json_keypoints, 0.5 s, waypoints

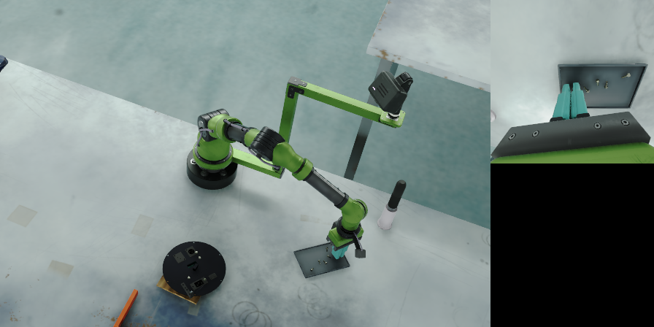R 148 486 782, -2 -2 -100, 78 -63 0, 6. Camera 1297 494 2383, -64 -19 -75, -37 92 9
{"arm": {"points": [151.0, 488.5, 902.2, 138.3, 494.0, 782.3, 158.5, 477.7, 782.3]}}

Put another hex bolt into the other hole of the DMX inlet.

{"arm": {"points": [196.4, 430.7, 918.9, 199.5, 411.8, 799.7, 210.2, 389.7, 806.2]}}
